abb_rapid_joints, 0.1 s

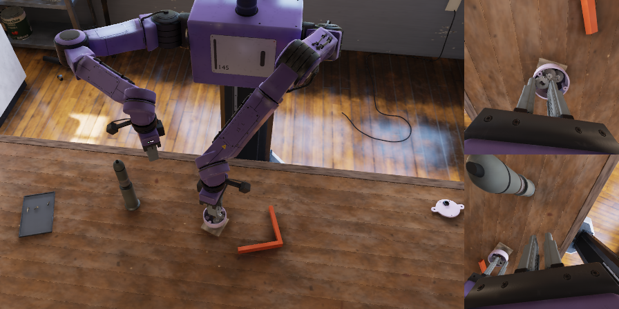R joints 99 62 87 119 -47 -113 -27, 438 -227 937, 0 1 -100, -86 -50 -1, 15. L joints 121 -15 31 72 -9 -61 -44, 529 -30 829, 0 0 -100, 97 -25 0, 25. Torso joints 689. Base. Camera 1179 113 1923, -61 -9 -79, -14 99 0
T_ROB_R: MoveAbsJ [98.8,62.5,87.3,118.9,-47.0,-112.6,-27.0], vmax, fine, tool0;
T_ROB_R: g_MoveTo 14.9;
T_ROB_L: MoveAbsJ [120.5,-14.6,31.1,72.3,-8.9,-60.7,-43.6], vmax, fine, tool0;
T_ROB_L: g_MoveTo 24.7;
Set_torso [688.9];
Set_base [0.0,0.0,0.0];

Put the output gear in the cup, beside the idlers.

T_ROB_R: MoveAbsJ [98.8,62.5,87.3,118.9,-46.9,-112.6,-27.0], vmax, fine, tool0;
T_ROB_L: MoveAbsJ [120.8,-14.5,31.2,72.9,-8.9,-60.3,-43.6], vmax, fine, tool0;
T_ROB_L: g_MoveTo 18.8;
